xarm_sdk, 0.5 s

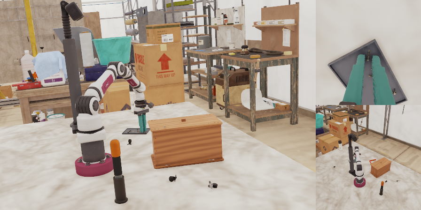R 312 416 20, 0 -1 -100, -89 -46 0, 12. Camera -60 -1504 608, 23 95 -22, 96 -25 -8
arm.set_servo_cartesian([311.9, 415.6, 20.3, 180.0, -0.4, -62.3])
arm.set_gripper_position(127)

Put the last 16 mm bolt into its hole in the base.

arm.set_servo_cartesian([311.8, 415.9, 13.6, 180.0, -0.4, -62.8])
arm.set_gripper_position(159)
